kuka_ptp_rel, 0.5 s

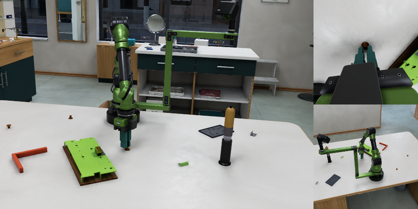R joints -4 24 11 123 -18 38 -53, 332 83 24, 0 0 -100, 90 -43 0, 11. Camera 1586 345 612, -95 -10 -31, -12 99 4

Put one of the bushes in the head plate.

PTP_REL {A1 -0.23, A2 -0.93, A3 -0.04, A4 -0.15, A5 -0.41, A6 1.33, A7 -0.13}
GRIP(8.3)
